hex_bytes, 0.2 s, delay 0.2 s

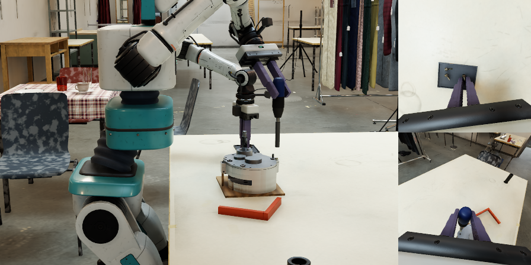R 229 237 1632, 38 71 -60, -84 0 -54, 34. L 165 504 2067, 0 100 0, 35 0 -94, 10. Base. Camera 519, 0 21 98, 100 1 0

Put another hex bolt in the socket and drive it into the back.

800800800800800800CF8800800800800800800E64800800800
